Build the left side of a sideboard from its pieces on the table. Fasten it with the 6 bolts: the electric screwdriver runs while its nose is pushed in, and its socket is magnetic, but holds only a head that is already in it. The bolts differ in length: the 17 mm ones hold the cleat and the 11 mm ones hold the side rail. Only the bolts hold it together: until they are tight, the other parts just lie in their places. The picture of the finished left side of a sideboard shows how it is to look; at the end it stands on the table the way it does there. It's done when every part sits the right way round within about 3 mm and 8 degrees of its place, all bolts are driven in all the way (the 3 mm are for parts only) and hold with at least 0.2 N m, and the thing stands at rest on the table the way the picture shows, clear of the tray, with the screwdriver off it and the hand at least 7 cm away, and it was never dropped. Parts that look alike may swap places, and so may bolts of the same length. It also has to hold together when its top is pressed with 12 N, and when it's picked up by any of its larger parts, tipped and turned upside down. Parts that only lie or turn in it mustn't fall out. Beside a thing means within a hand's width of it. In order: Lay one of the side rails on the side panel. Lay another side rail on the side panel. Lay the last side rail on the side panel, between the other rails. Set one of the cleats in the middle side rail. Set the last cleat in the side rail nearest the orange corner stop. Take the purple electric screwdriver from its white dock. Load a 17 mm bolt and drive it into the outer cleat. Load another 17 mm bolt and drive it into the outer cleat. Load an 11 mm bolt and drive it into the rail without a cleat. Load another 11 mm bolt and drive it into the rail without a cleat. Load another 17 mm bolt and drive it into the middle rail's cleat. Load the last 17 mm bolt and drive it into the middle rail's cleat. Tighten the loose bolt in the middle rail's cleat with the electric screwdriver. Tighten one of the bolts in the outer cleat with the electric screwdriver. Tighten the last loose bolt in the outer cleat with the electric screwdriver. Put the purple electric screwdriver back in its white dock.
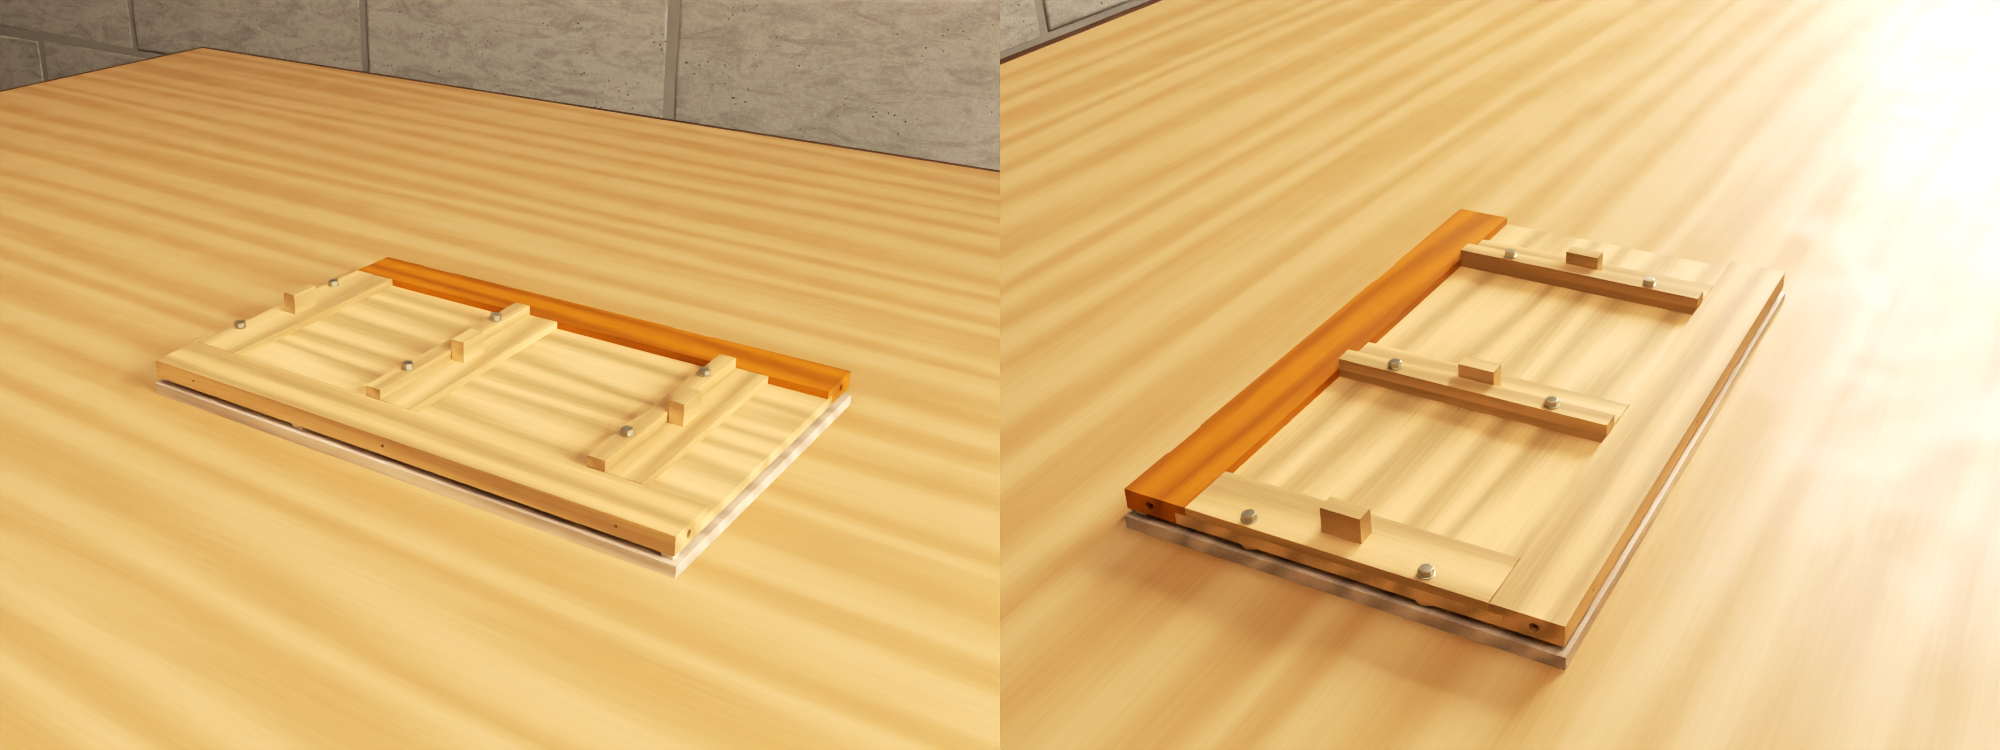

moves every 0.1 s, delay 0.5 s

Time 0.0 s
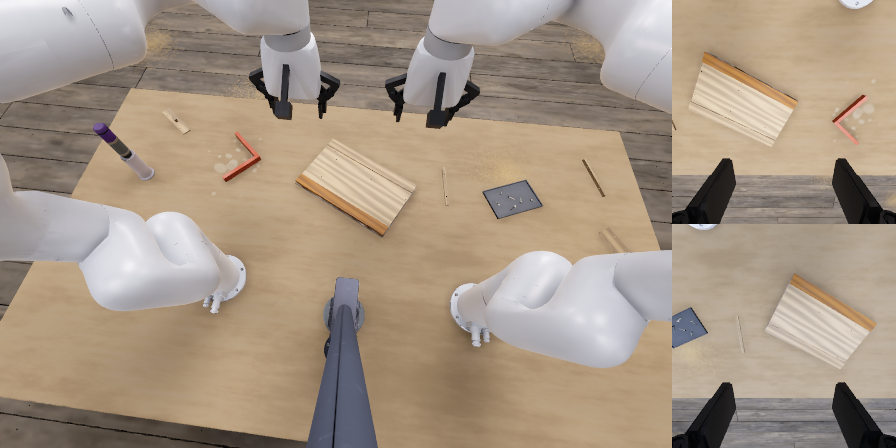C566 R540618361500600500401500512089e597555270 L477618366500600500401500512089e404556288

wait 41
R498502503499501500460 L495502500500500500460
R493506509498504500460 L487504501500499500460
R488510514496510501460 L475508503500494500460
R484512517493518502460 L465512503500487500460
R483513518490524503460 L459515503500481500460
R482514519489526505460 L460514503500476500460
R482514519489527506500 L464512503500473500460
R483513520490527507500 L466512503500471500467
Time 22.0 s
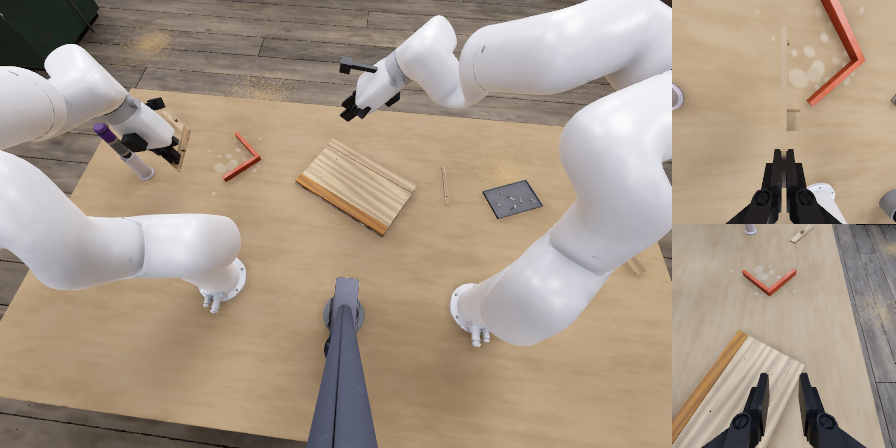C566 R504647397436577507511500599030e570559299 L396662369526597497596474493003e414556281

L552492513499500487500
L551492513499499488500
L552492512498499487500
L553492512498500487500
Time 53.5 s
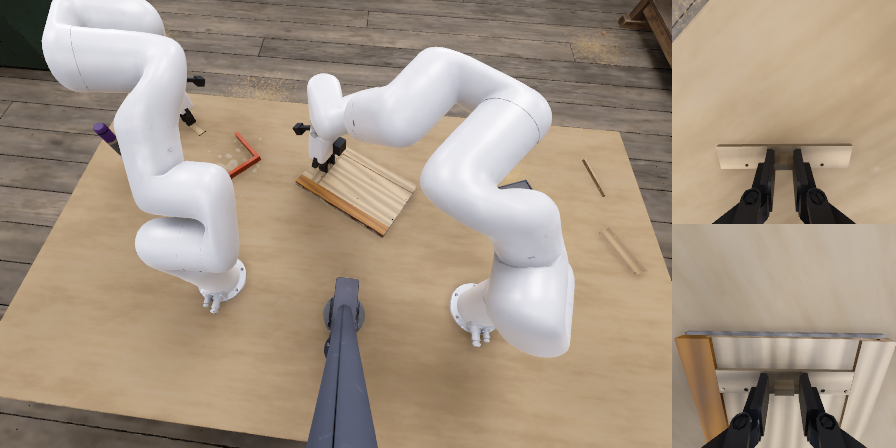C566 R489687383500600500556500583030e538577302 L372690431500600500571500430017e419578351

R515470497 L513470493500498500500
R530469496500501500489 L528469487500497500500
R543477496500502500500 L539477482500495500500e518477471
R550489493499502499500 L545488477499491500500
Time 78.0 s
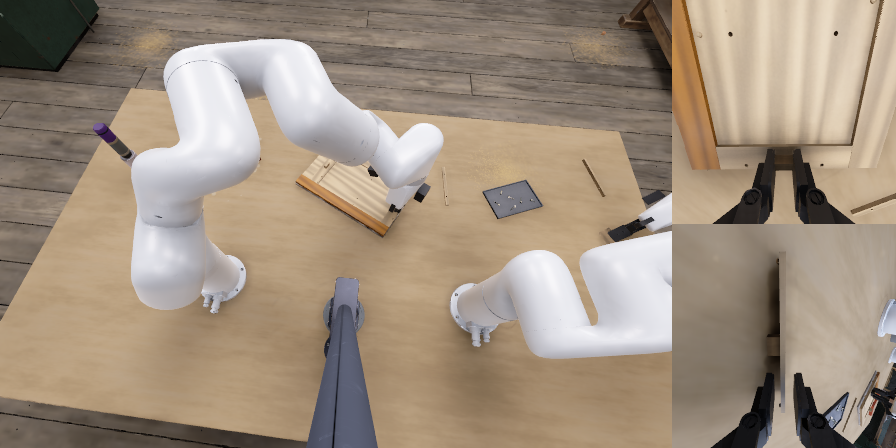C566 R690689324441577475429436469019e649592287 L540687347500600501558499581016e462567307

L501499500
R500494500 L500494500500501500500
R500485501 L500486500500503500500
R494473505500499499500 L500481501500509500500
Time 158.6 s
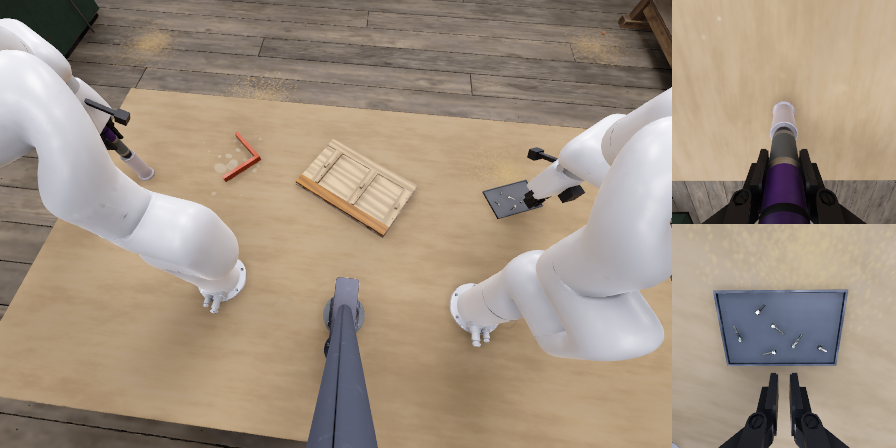C566 R632680346499600500596501527011e579554284 L348654379499600500488500401029e411555302

L500469501
L499470501
L500477500
L501481501
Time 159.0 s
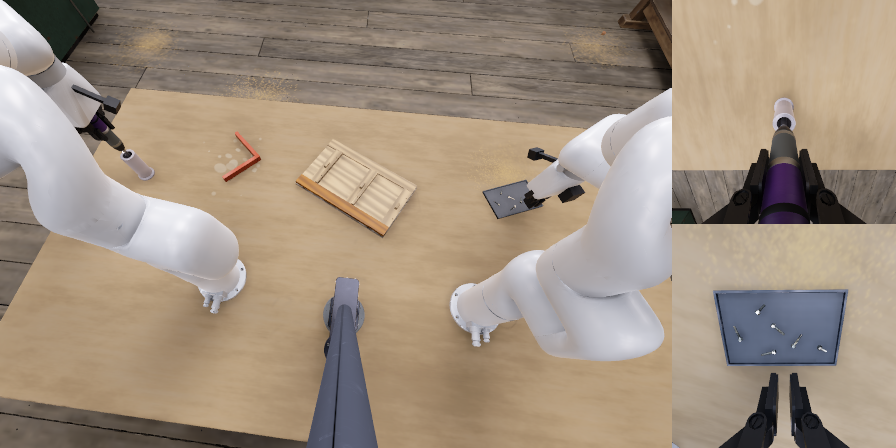C566 R632680346499600500596501527011e579554284 L348643379499600500488500401029e410555296

L500488500
L500491500
hold
hold
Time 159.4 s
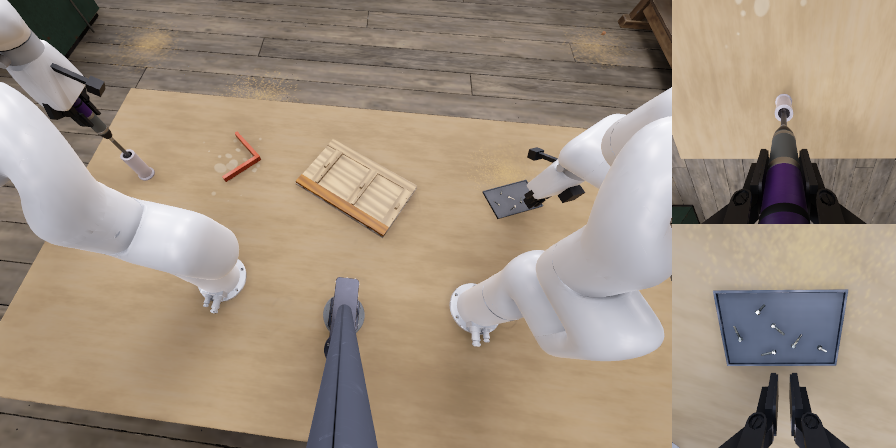C566 R632680346499600500596501527011e579554284 L349632380500600500488500401029e409555293

L500500500
hold
hold
hold
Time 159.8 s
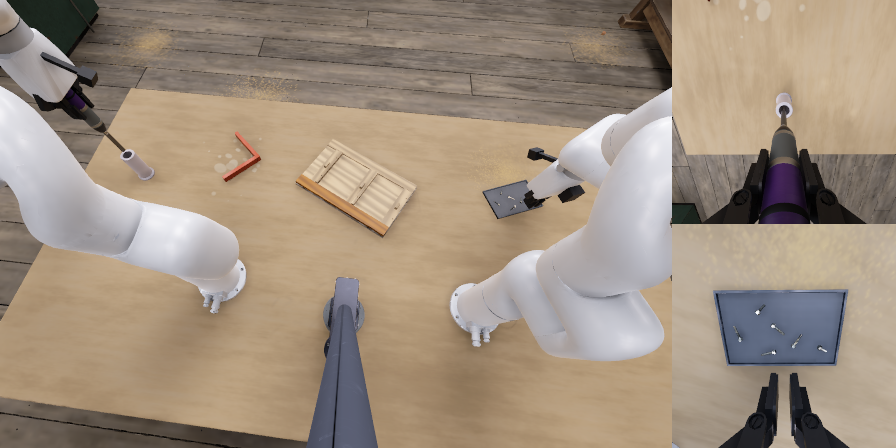C566 R632680346499600500596501527011e579554284 L349628380500600500488500401029e409555292

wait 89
R501500502500506500500
R501500503500514500500e506500500
R501500504499521499500
R500501503499526499500
R501500504499529500500
R501500503499529501500
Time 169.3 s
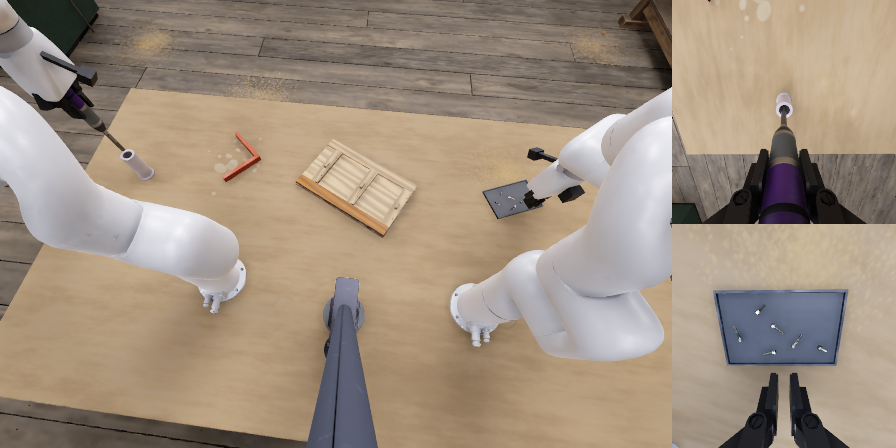C566 R632680346499600500596501527011e579554284 L349628380500600500488500401029e409555293

R501500504499529500500
R500501502499530500500
R501500503499530500500
R500499503499530501500
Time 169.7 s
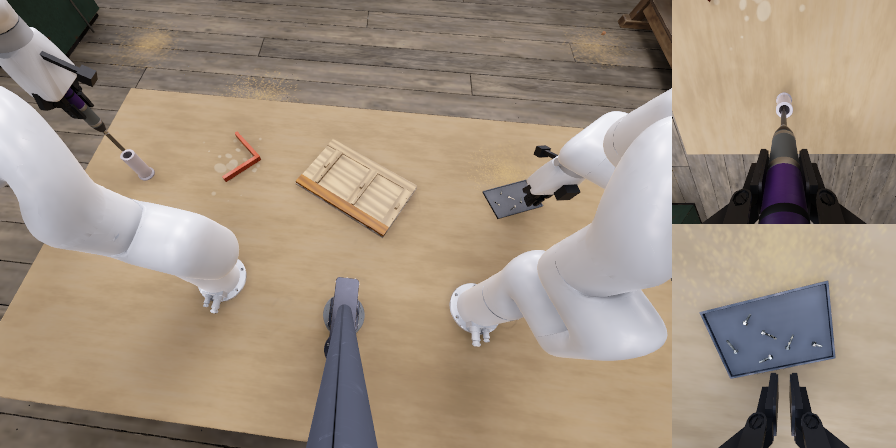C566 R632680348500600498599500489011e581554285 L349628380500600500488500401029e409555293

R500500503499530501500e507500500
R501500503499530501500
R501500503499530501500
R500500504500529501500
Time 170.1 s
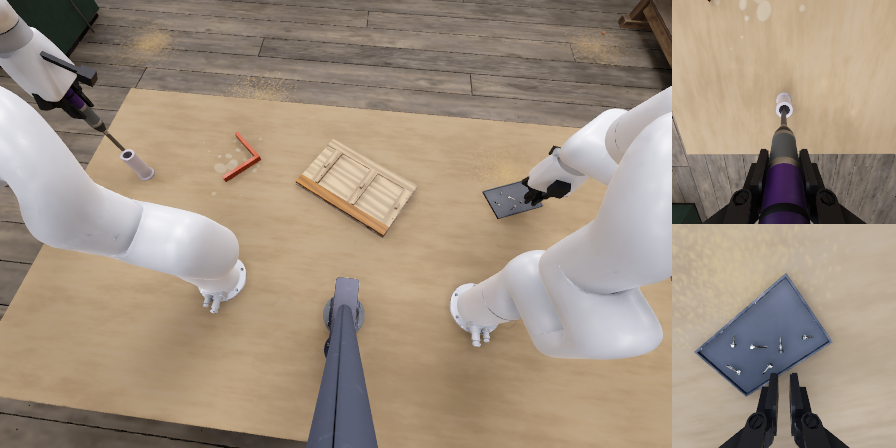C566 R633680349499600497589500454011e582555286 L349628380500600500488500401029e409555293

R500501502500530501500
R500501503500529501500
R501500504500529501500
R500500503500530501500
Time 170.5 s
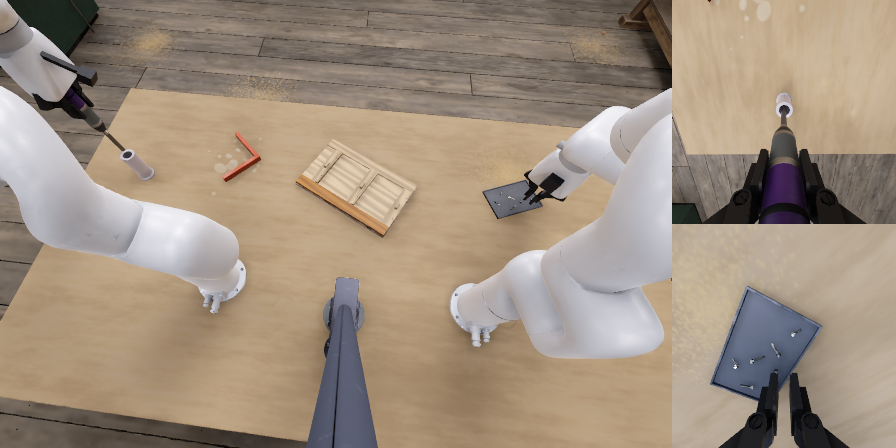C566 R633680350496600497561500421011e585555286 L349628380500600500488500401029e409555293

R501500503500530501500
R500501503500530501500
R501501503500530501500
R500500503500530501500
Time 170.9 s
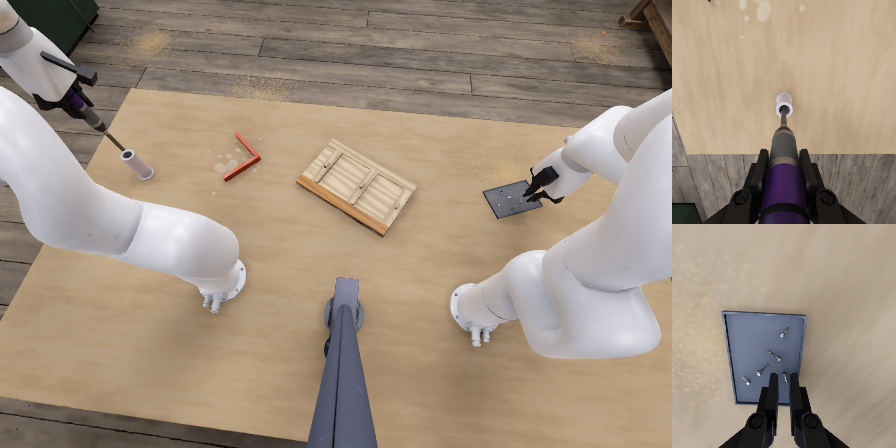C566 R633681351494600499523500403011e586555287 L349628380500600500488500401029e409555293

R501501503500530501500e504500498
R501501503501530501500
R501502503501530501500
R501501503501530501500
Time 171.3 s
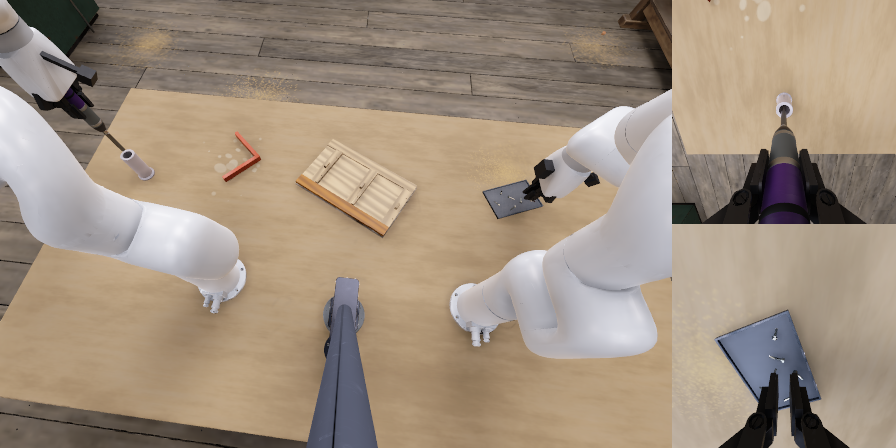C566 R633681353492600502480500402011e586555287 L349628380500600500488500401029e409555293

R501501503501529501500
R501502502501530501500
R500502503501529500500
R501502503501530500500
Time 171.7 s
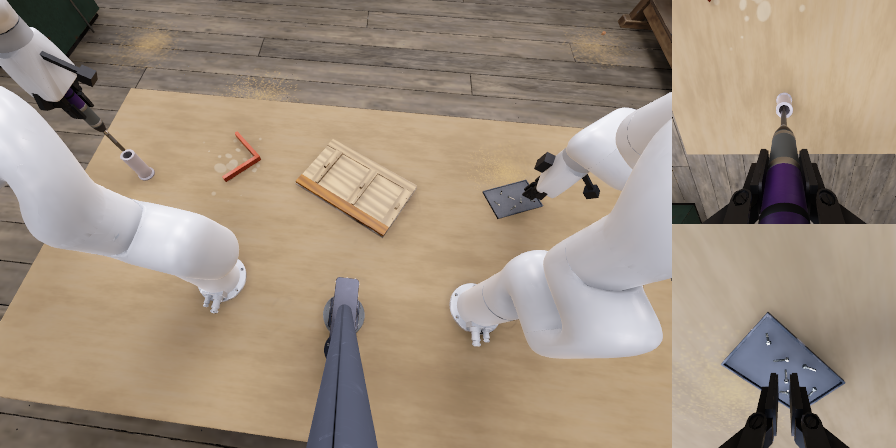C566 R634681354493600506436500423011e587555287 L348628380500600500488500401029e409555293

R501502503501530500500
R501502502501530501500
R500502502502529500500e501500499
R501502503502529499500
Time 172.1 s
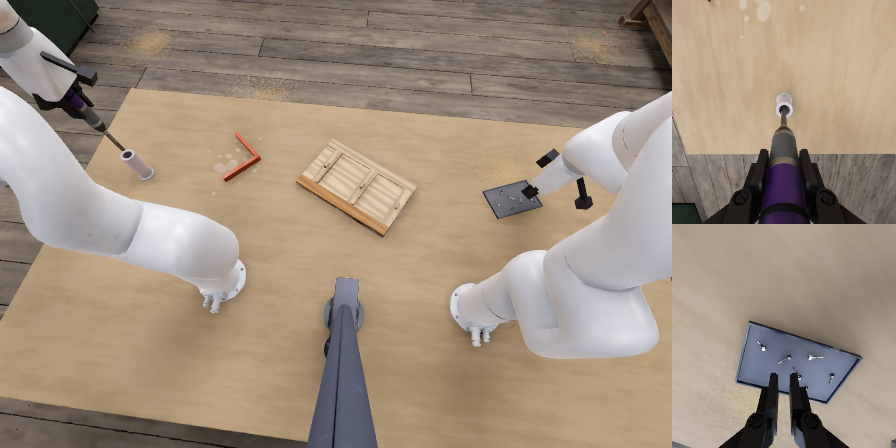C566 R634682355494599510413500452011e587555287 L349628380500600500488500401029e409555293

R500503501501526500500
R500503502501523500500
R501505501500515500500
R500507501500507500500
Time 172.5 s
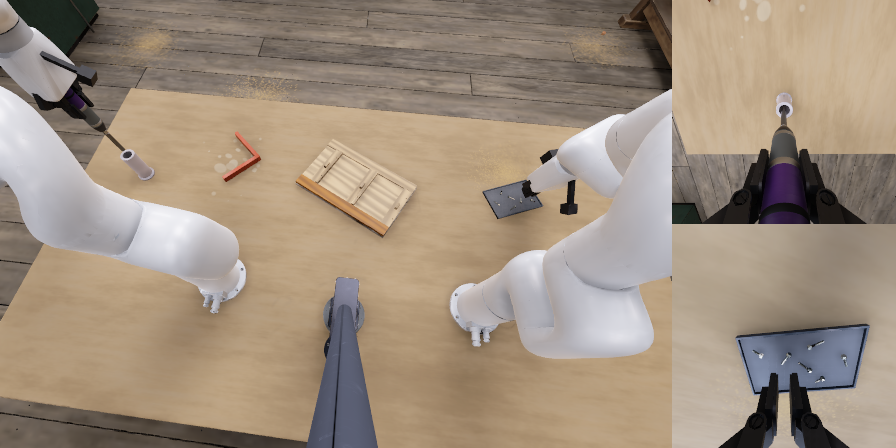C566 R634682356498599512400499492011e586555287 L349628380500600500488500401029e409555293

hold
hold
hold
R500500500
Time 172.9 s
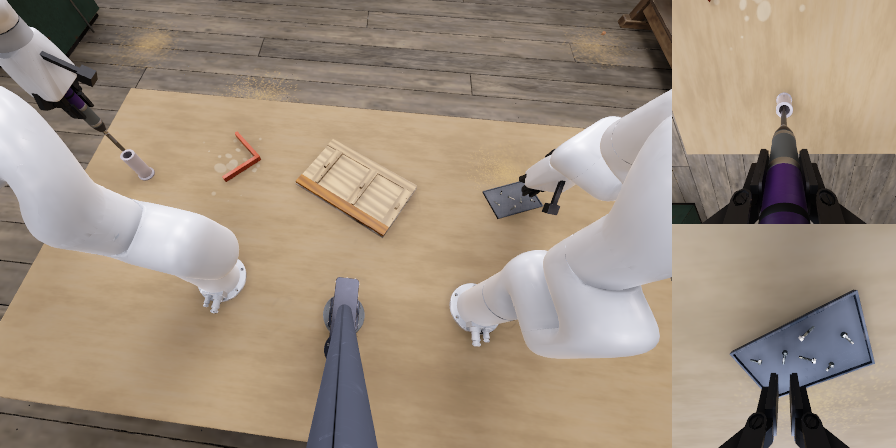C566 R634684357504599513404500528011e588555287 L349628380500600500488500401029e409555293

hold
hold
hold
hold
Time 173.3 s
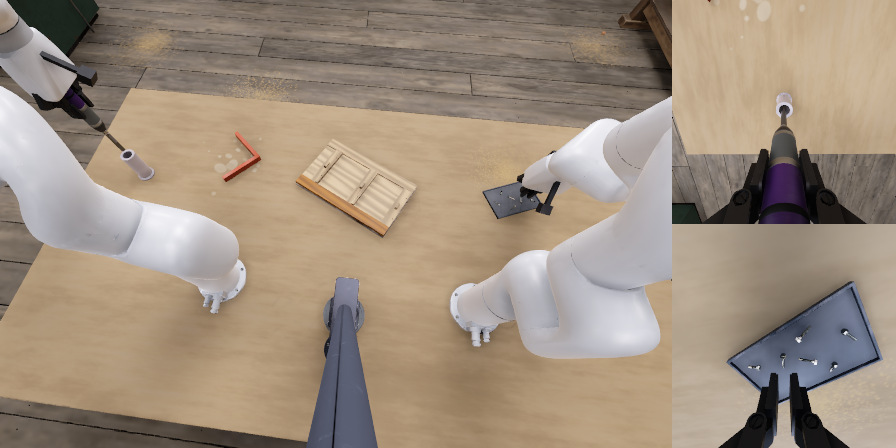C566 R634685357504599513405500531011e590555287 L349628380500600500488500401029e409555293

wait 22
R500501500500499500500
R499503501500494500500
R499506501500489500500
R499507501500487500500
R499507500500489500500
R499507500500493500500
R500507500
R500506500
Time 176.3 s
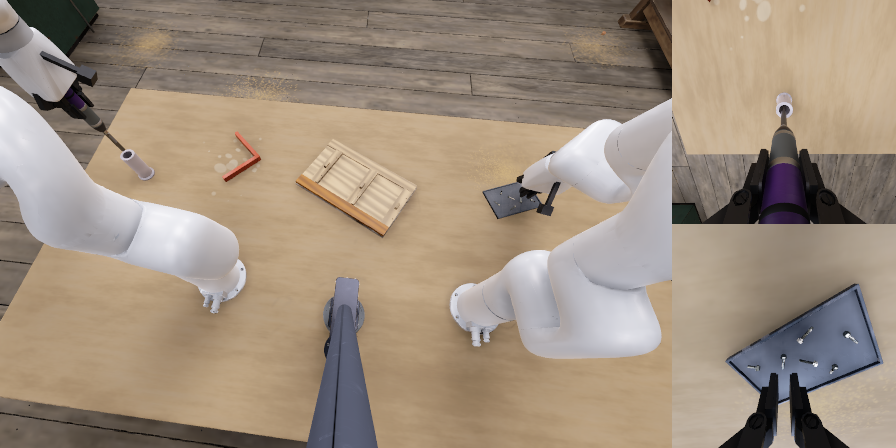C566 R634686357503599513403500523011e593555287 L349628380500600500488500401029e409555293

R500505500
hold
hold
hold
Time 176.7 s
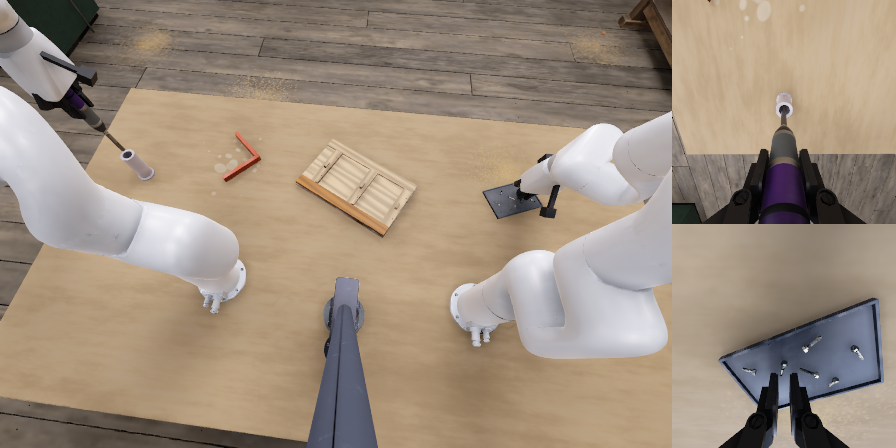C566 R634689357502599513401500512011e599556287 L349628380500600500488500401029e409555293

R499500500500500500497
R500500500500500500505
R500500500
hold
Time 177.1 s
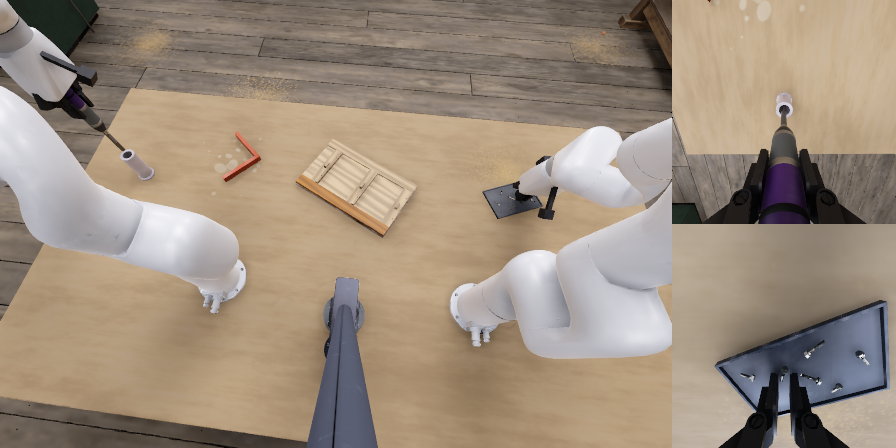C566 R634690357502599514401500512011e601557287 L349628380500600500488500401029e409555293

R500501500
R500502500
R500503500
hold
hold
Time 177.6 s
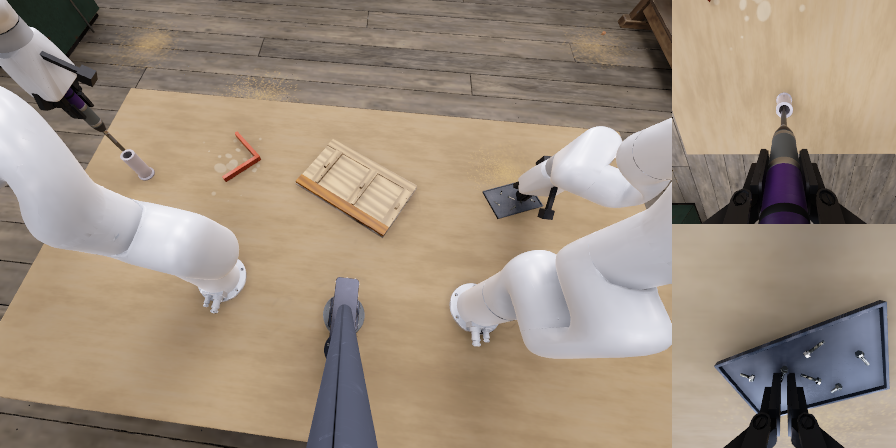C566 R634690357502599514401500512006e601557287 L349628380500600500488500401029e409555293

hold
hold
hold
hold
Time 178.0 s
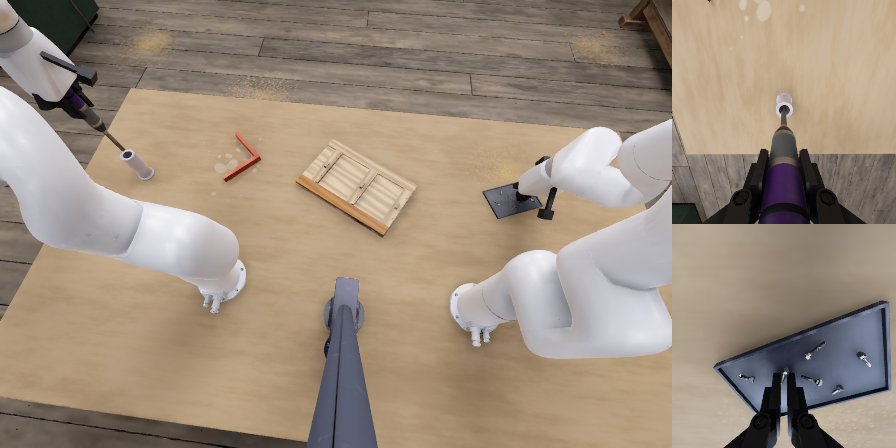C566 R634691357502599513401500512006e602557287 L349628380500600500488500401029e409555293

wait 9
R500501499
R500500499
R500500497
R500500496
R499500497
R500500497
hold
R500500498500500500494
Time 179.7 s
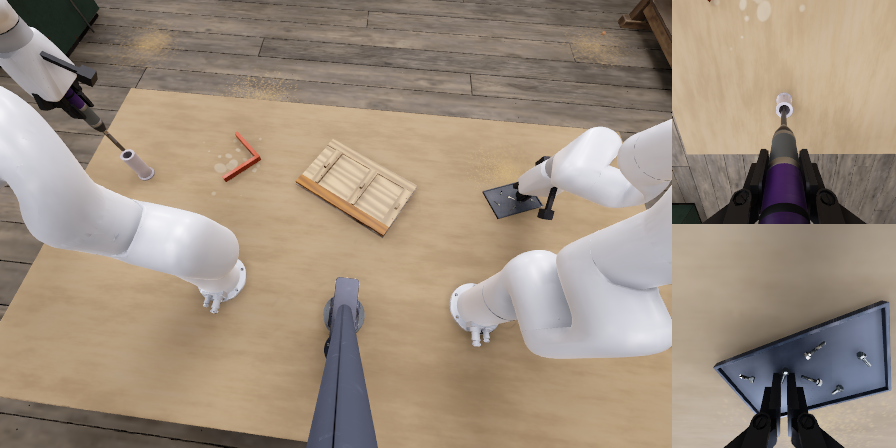C566 R634691356502599513401500512006e601557287 L349628380500600500488500401029e409555293

hold
hold
hold
hold
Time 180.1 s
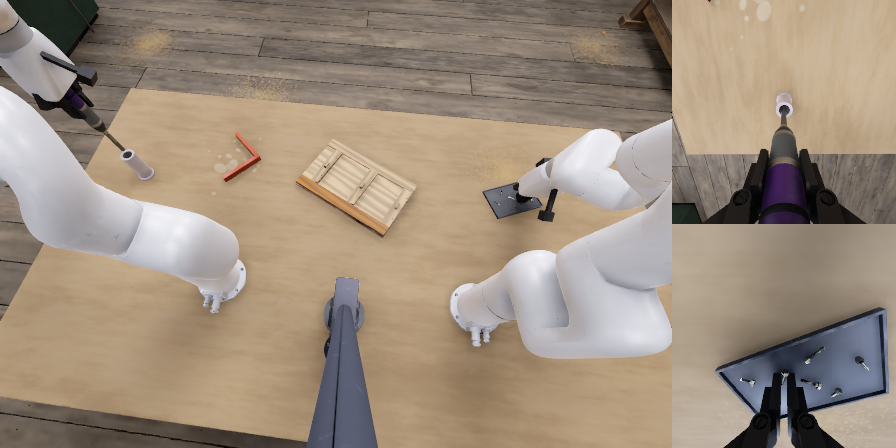C566 R634691355502599514401500512006e600556287 L349628380500600500488500401029e409555293

hold
hold
R500495501500498500500
R501489501500496500500
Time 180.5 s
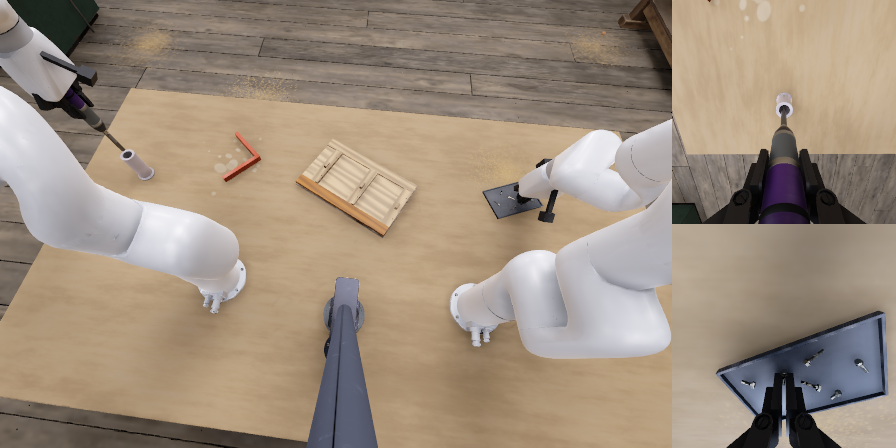C566 R634691355502599513401500512003e600556287 L349628380500600500488500401029e409555293

R500487501500490500500
R499489500500484500500
R498492500500478500500
R499492501500474500500
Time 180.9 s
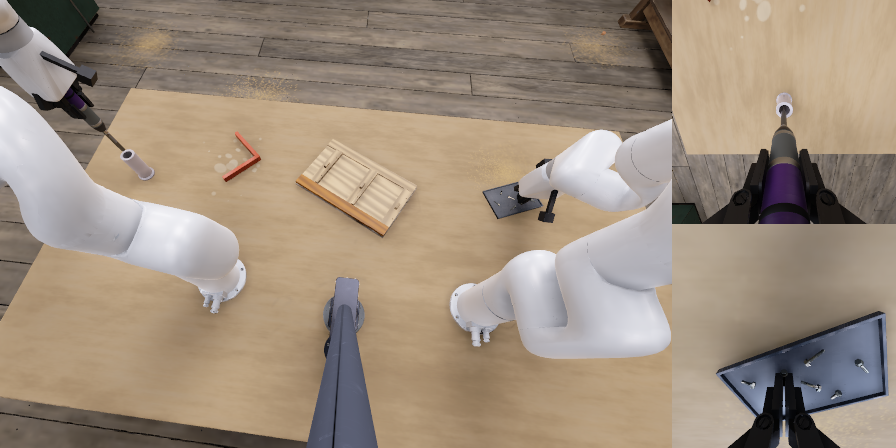C566 R634691355502599513401500512002e599556287 L349628380500600500488500401029e409555293

R499493501500472500500
R498493502500471500500
R497494501500469500500
R498494502500469500500
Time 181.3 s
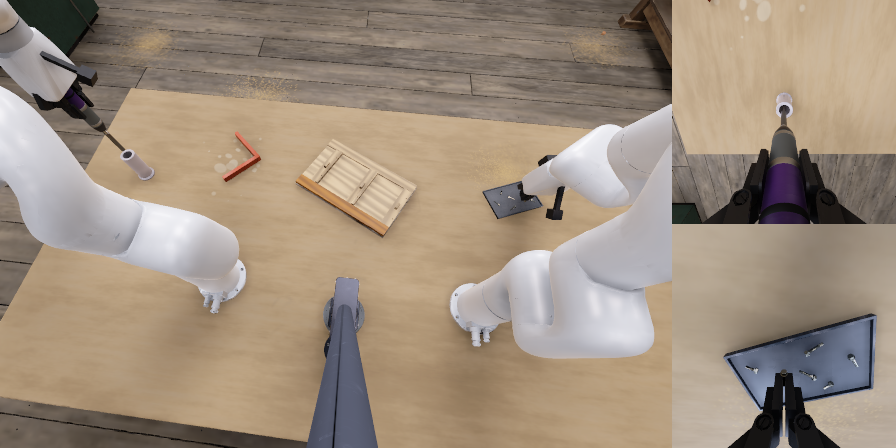C566 R634686355499599514400500494002e590555288 L349628380500600500488500401029e409555293

R498494501499470501500
R497494501499470501500
R497494502500469500500 L507498501
R496495502500470500500 L517497503e496502488
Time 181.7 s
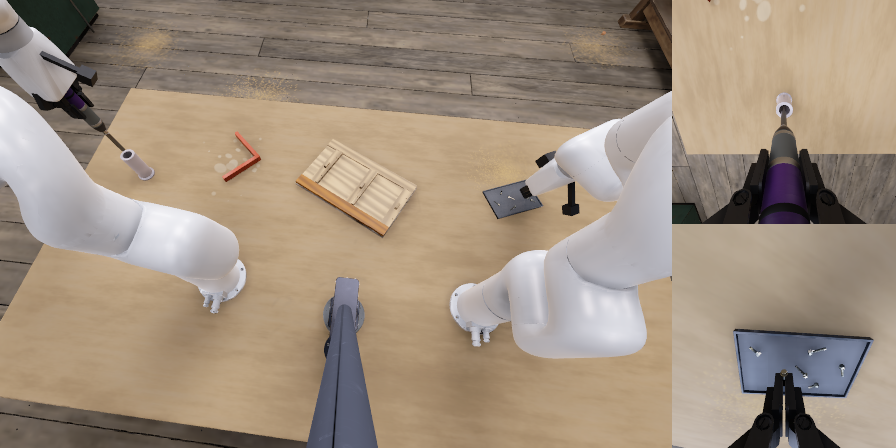C566 R633683356494599513411500455002e587555288 L349628380500600500488500401029e409555293

R497494503500470500500 L532496506
R496495502500470500500 L544495508
R497495502500469500500 L551496509500500499500
R496495502500469500500 L552497509500500498500
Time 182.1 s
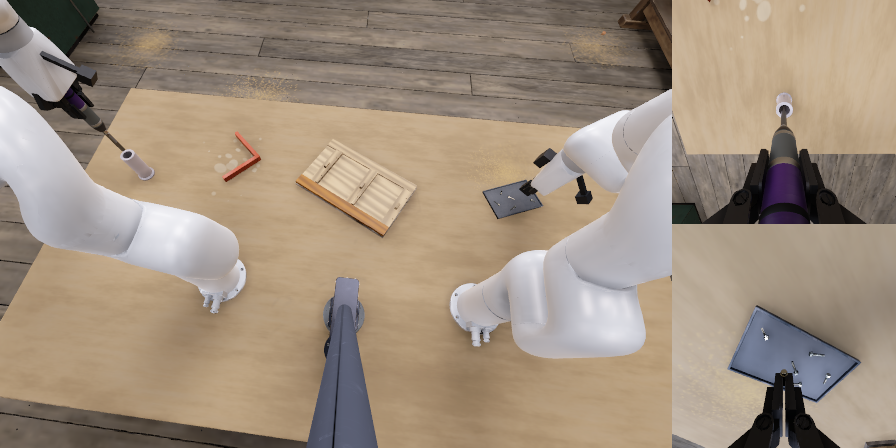C566 R632681356488599508438499421002e588555288 L349628380500600500488500401029e409555292

R496495503500470500500 L551498508500500496500
R495495503499469500500 L554496510500500495500
R496495502499470500500 L552495509499500493500
R496494503500470500500 L553495508499500492500
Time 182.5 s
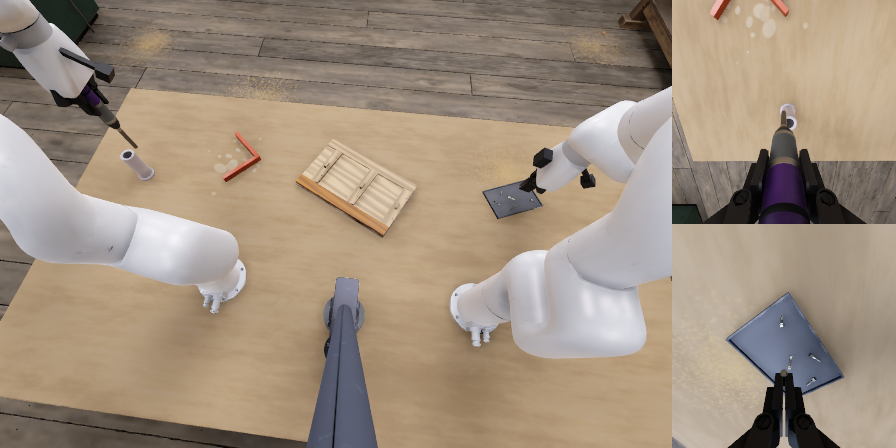C566 R630679358486599502483500401002e589555288 L366627383500600500488500401029e408556285

R496495503500470500500 L553495507499500491500
R497496504501470499500 L553495507499500492500
R496496504502470498500e491499500 L554494507499500491500
R495497502503470497500 L554494505499500491500
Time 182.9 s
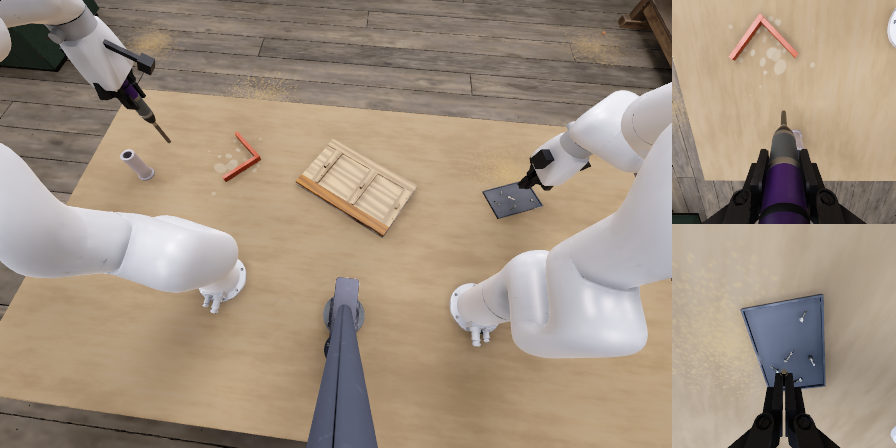C566 R629677359486599497521500402002e590555288 L384626386505600500488500401029e408556283

R496496503504470496500 L554494504499500491500
R496496504504470496500 L553496502499500492500
R496496504505471497500 L552497501499500492500
R496496504506470498500e482500495 L554497499499500491500
